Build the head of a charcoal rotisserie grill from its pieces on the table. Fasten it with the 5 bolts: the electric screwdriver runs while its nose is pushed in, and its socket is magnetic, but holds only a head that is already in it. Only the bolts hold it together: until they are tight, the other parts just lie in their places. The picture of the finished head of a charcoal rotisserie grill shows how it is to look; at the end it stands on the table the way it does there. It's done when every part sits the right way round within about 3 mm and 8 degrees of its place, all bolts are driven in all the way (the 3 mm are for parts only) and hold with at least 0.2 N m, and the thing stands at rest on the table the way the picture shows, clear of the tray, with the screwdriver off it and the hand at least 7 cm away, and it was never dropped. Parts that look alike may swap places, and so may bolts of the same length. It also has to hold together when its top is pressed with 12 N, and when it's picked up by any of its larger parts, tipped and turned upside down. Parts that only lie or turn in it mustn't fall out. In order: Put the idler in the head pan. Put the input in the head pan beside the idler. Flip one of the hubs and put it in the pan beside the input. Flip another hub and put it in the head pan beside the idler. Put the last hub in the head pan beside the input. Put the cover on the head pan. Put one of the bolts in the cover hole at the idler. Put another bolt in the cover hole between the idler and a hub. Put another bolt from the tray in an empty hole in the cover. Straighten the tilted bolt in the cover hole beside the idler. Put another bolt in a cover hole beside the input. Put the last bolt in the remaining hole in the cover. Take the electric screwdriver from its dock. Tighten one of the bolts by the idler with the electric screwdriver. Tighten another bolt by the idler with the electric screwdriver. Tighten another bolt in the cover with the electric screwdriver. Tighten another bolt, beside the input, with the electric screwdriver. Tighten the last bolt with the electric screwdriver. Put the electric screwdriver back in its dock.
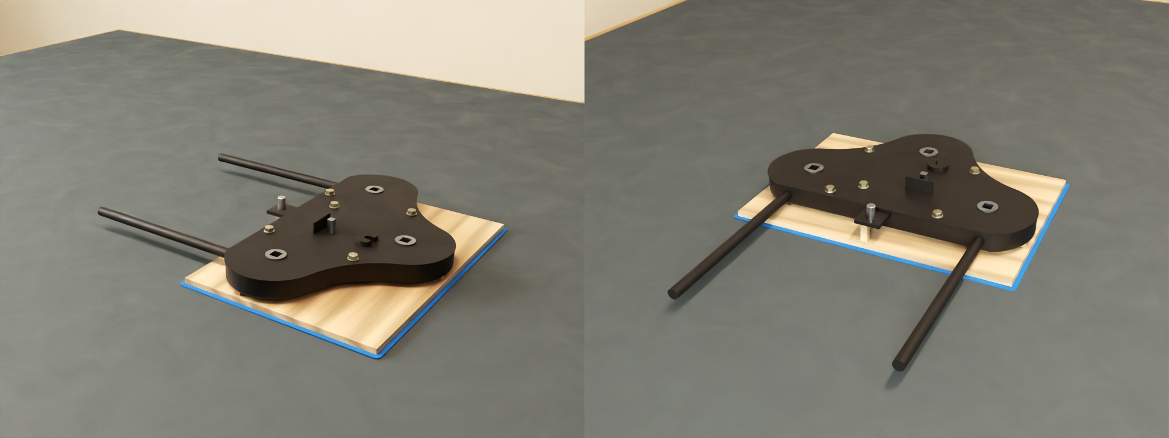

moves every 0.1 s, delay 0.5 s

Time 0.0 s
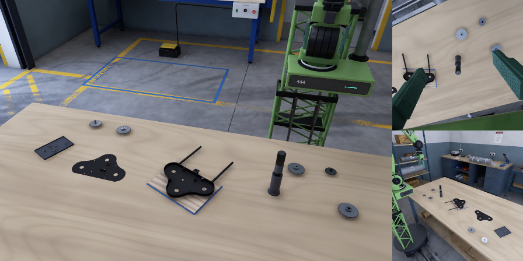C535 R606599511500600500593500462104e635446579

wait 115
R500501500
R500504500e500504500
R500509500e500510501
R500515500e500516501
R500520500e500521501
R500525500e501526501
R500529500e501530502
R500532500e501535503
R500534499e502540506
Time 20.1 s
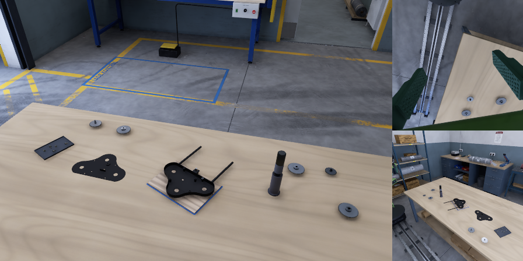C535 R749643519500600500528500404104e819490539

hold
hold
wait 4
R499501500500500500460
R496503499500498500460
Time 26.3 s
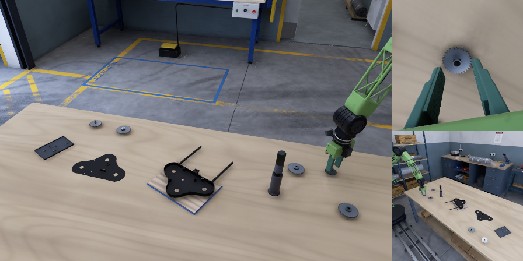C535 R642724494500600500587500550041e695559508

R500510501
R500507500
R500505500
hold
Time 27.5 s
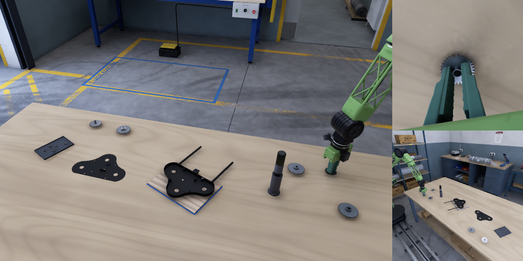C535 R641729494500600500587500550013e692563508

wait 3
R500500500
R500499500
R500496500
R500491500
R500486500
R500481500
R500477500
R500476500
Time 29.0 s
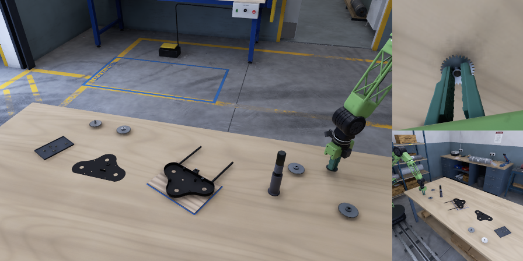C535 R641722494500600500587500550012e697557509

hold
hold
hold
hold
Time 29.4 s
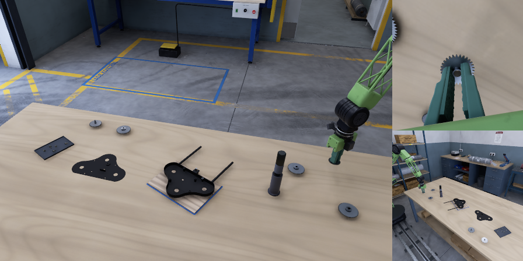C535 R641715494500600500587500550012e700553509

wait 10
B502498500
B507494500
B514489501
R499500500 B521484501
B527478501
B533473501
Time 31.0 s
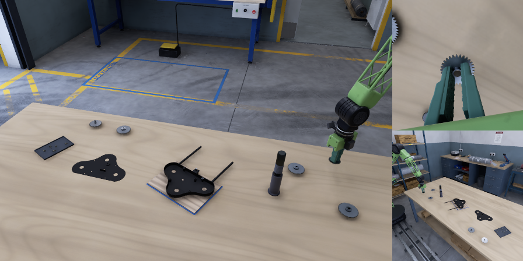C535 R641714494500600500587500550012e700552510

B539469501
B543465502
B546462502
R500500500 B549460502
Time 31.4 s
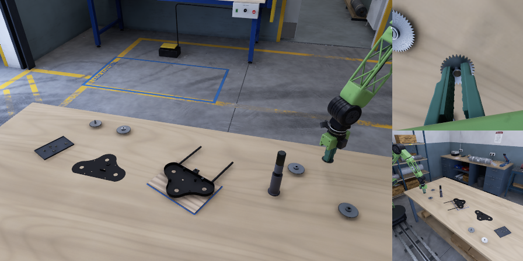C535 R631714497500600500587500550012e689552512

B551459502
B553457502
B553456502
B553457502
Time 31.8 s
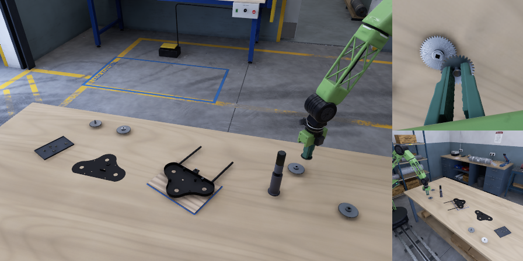C535 R608714502500600500587500550012e667552518

B551458502
B548459502
B546462501
B542466501
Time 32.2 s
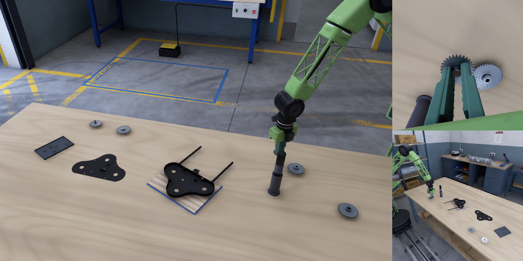C535 R583714508500600500586500551012e645552523

B537469502
B532473502
B526478501
B520483500
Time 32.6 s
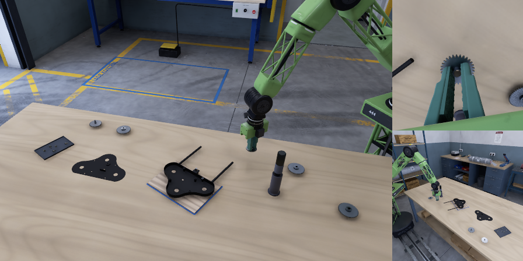C535 R555714515500600500586500551012e617552530

B513489500
B507495501
hold
hold
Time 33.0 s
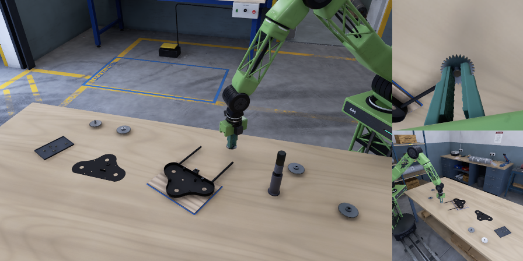C535 R534714519500600500586500552012e593552536

hold
hold
hold
hold
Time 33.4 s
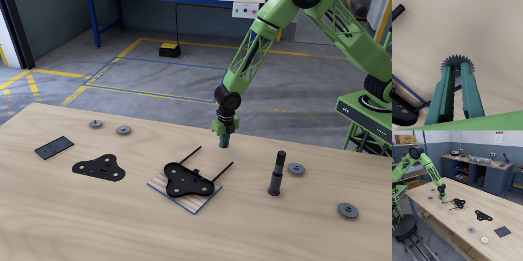C535 R530714520500600500586500552012e588552537

hold
hold
hold
hold
hold
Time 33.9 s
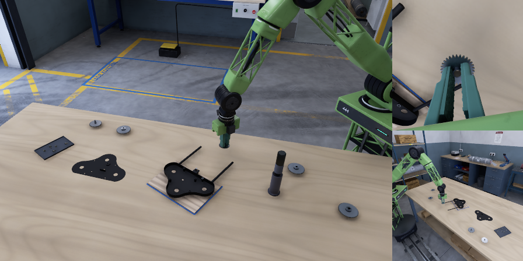C535 R530714520500600500586500552012e588552537

R499500499
R497500495500503500500
R494501491500506500500
R490502484500510500500
R485502477500515500500
R480503470500520500500
R477504465500523500500
R476505463500523501500
R478506467500522501500
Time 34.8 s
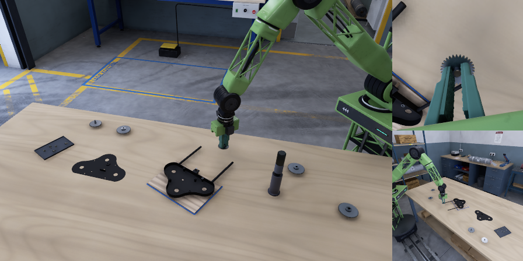C535 R528714518500600500588500548012e588553536

R483506475500519500500
R488506483500514500500
R493505490500509501500
R497503495500505501500
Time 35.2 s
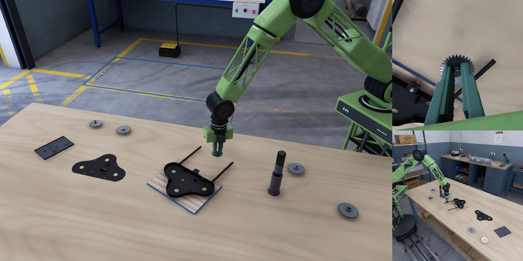C535 R518716503500600500599500516012e584562525

R499502499
hold
hold
hold
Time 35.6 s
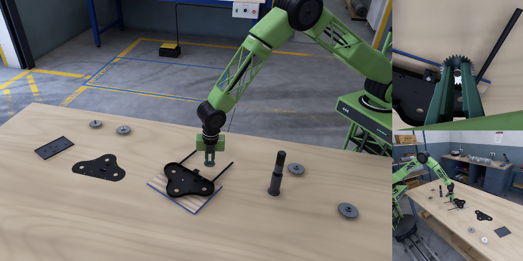C535 R512718494500600500600500492012e582567521

hold
hold
hold
hold
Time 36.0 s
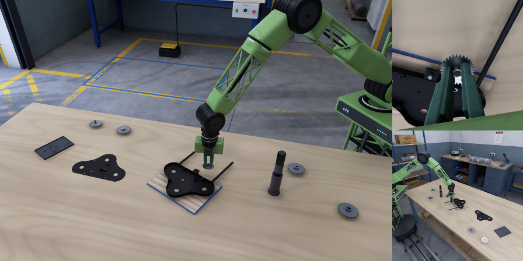C535 R511719493500600500599500488012e581568520

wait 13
R499503500
R498508499
R497512499500500499500
R496513499500499499500
R496510500
R496506500
R496502499
R496501499
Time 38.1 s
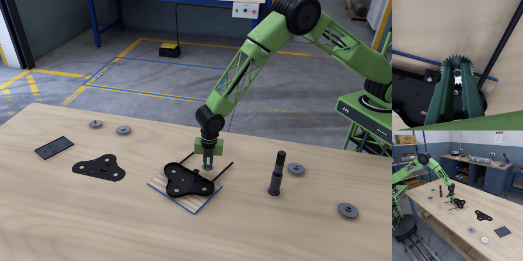C535 R510722493500600501599500488012e580571520

R497500499
R498500500
hold
R499500500
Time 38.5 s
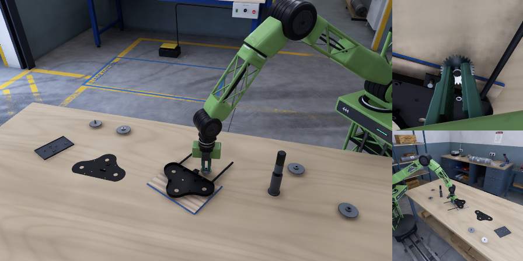C535 R508725493501600500599499489012e578573519

hold
hold
hold
hold
hold
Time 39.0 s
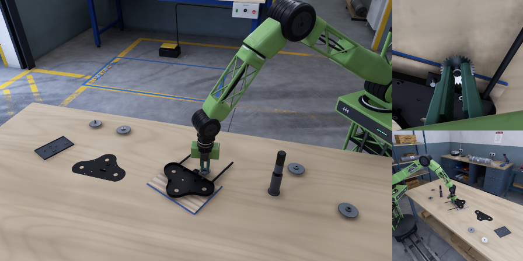C535 R507726492501600501599499489012e578574519

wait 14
R503500500
R504500500500504500500
R502499500500510500500
R500500500500518500500
R500500500500526500500
R500500500500530500500
R500500500500530500500
R499500500500523500500
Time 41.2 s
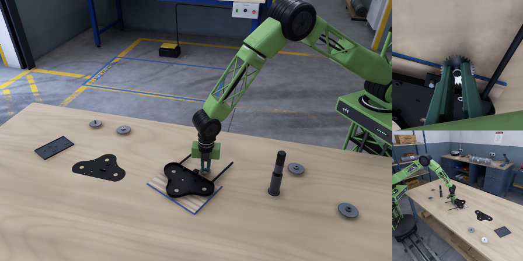C535 R508726492501600500599500486012e578574519

R498500500500513500500
R497500500500506500500
hold
R498500500
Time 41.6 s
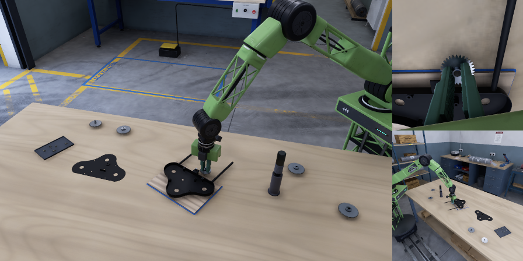C535 R508726492501600500588499452012e578574519

hold
hold
hold
hold
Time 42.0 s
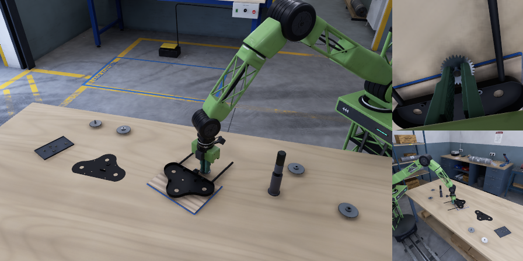C535 R508726493501600500574499432012e578574519

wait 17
R498500500
R500500500
R502500500500501501500
R502500501500507500500
R501500500500514500500
R500500500500522500500
R500500500500525500500
R498500500500519500500
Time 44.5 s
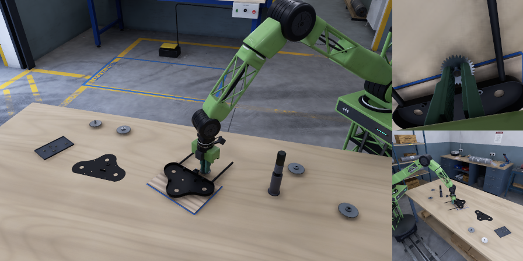C535 R508726493501600500573499432012e577574519

R497500500500511500500
R498500500500505500500
R498500500
hold
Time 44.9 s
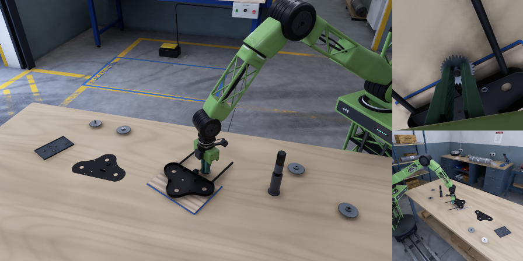C535 R508726493501600500549499413012e578574519

hold
hold
hold
hold
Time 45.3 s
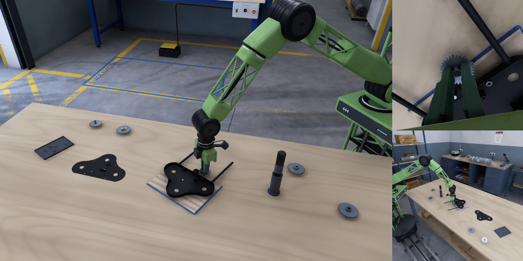C535 R508726493501600500540499408012e577574519

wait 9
R499499500
R501499500
R502499500500504501500
R502499500500511500500
R501500500500520500500
R500501501500529500500
R500500500500535500500
R500500500500538500500
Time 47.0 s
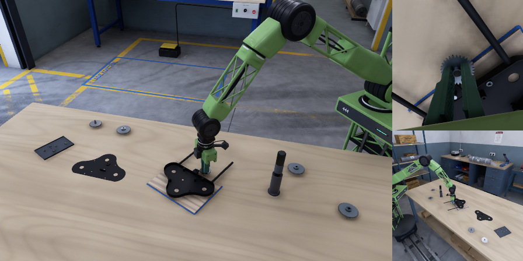C535 R508726493500600500537499407012e578574520

R500500500500538500500
R500500501500536500500
R500500500500536500500
R500500500500536500500
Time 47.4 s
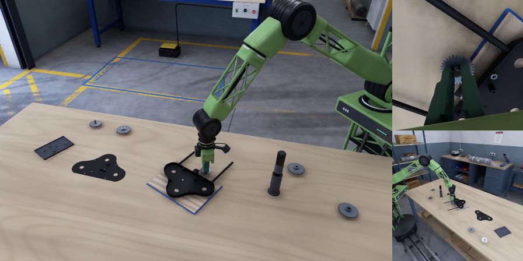C535 R508726493500600499504499400012e578574520

R500500500500536500500
R500500500500536500500
R500500500500536500500
R500500500500536500500
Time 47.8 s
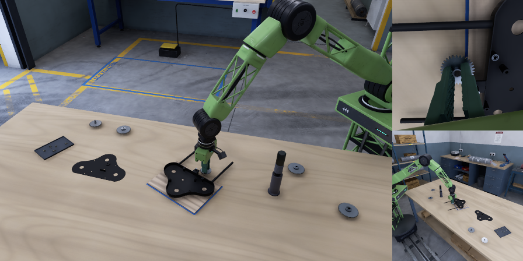C535 R509726493500600499443499418012e578574520

R499500500500529500500
R498499500500518500500
R497500500500509500500
R498500500
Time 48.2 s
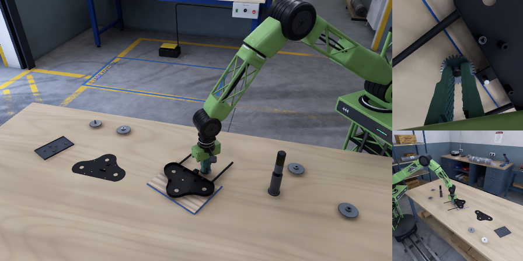C535 R509726493500600499411499454012e578574520

R497500500
hold
hold
hold
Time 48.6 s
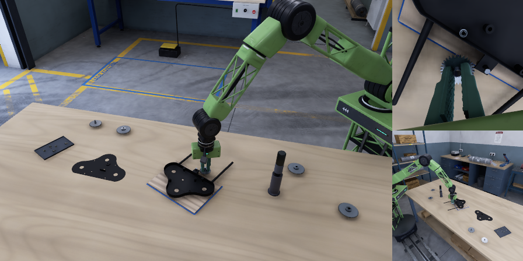C535 R508726493500600499400500490012e578574520

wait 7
R499500500
R501500501500499501500
R502500501500493500500
R501500500500487500500
R499500499500486500500
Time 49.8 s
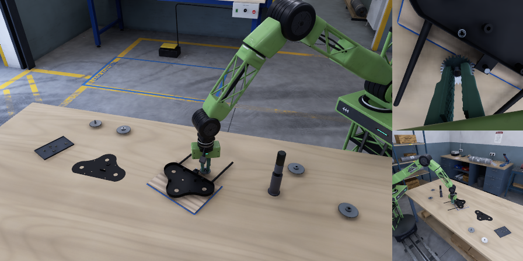C535 R508726493501600499400500491012e577574520

R499500500500488500500
R498500500500493500500
R498500500
hold
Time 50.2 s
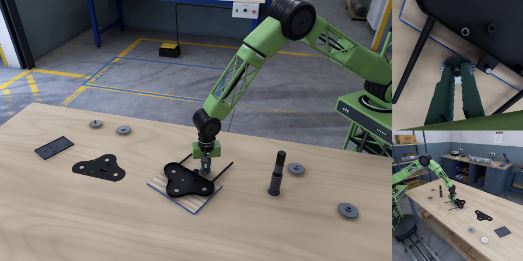C535 R509726494500600499402500481012e578574520

hold
hold
hold
hold
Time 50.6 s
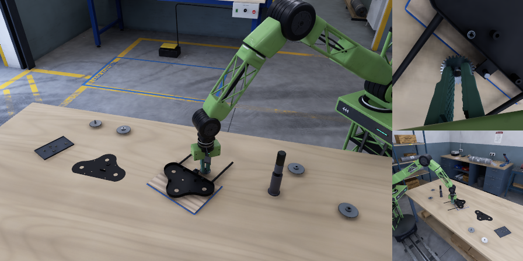C535 R508726494500600499405500470012e577574520

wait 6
R501499500
R503499500500498500500
R502500500500492500500
R500500500500487500500
R499500500500487500500
R498500500500490500500
R497500499500495500500
R497500499
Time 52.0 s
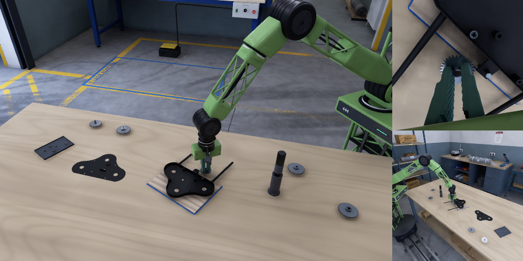C535 R509725494500600499406500467012e578574520

hold
R499500500
hold
hold
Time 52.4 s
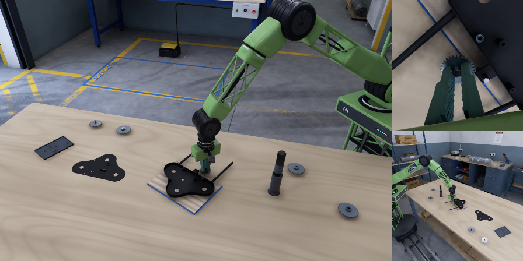C535 R508726494500600499413500451012e578574520

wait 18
R502500500
R504499500
R503496500
R502492500
R501487499500499500500
R499483498
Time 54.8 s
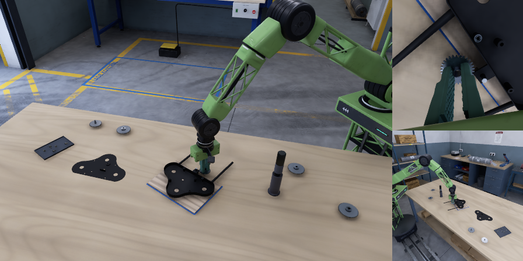C535 R508726493500600499413500451012e577574520

R494486493501497500500
R490492487502495500500
R486498482503494501500
R483499481504494502500
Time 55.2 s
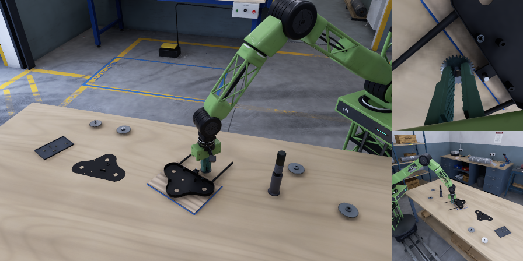C535 R509724493500600499413500451012e579572520

R483500482504494502500
R485502483504494502500
R489502488504495502500
R494502493503497501500
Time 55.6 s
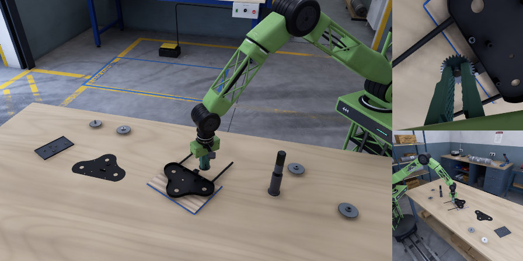C535 R507718490500600500415500447012e580571518

R498502498
hold
hold
hold
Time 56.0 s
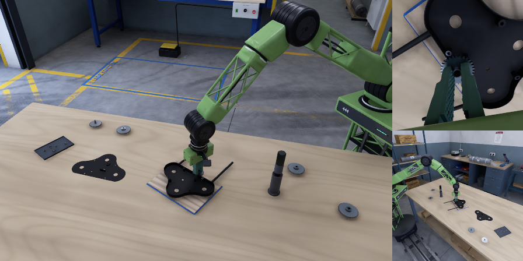C535 R499718482497600507421502439012e579578511

hold
hold
hold
hold
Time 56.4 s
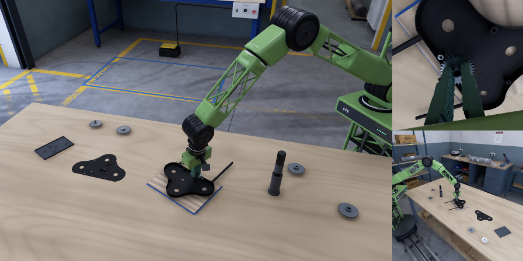C535 R498719481497600509422503437012e578579510

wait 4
R499503500502499501500
R499506501504499502500
R499508500504500502500
R500508500504500502500
R500506501
R500504502
hold
R499501501
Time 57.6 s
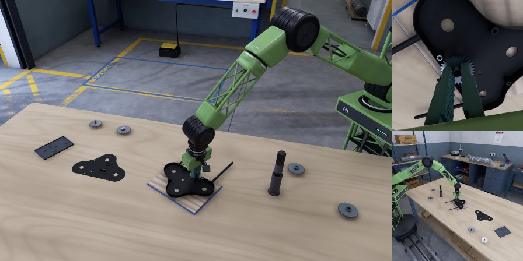C535 R498720481495599512423504437012e578580509

R499501501497500499500
R500501501494500498500
R500501500492500497500
R500501500492500496500
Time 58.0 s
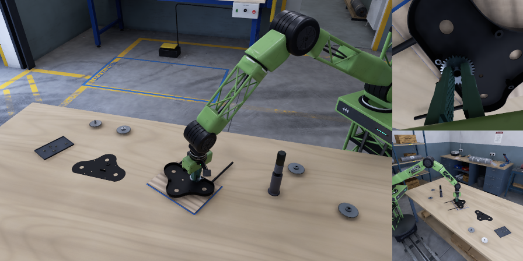C535 R498723481493599515423505437012e578582507

R500501500493500496500
R500500499494500498500
R500501499497500499500
hold
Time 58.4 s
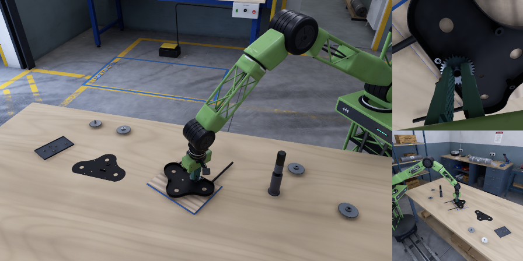C535 R497723481495599511423503437012e577582509

hold
hold
hold
hold
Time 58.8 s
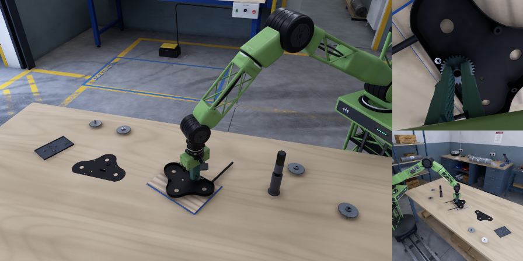C535 R497724481500600500423500437012e576582513

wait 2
R500502500
R500504500
R500505500
R500506500
R500506500
R500504500
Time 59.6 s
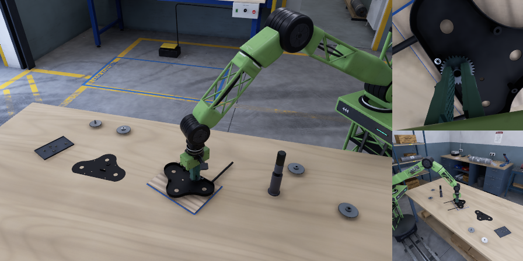C535 R497724481500600500423500437012e575582513

hold
hold
hold
hold
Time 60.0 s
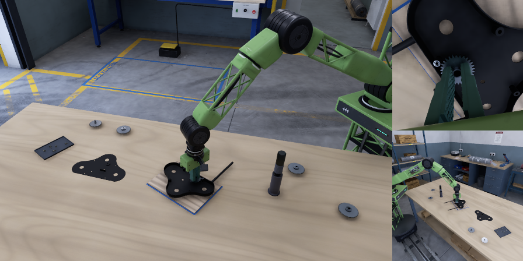C535 R497726481500600499423500437012e575583513

hold
hold
R500500500500500500514
R500500500500500500507
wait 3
R500500500
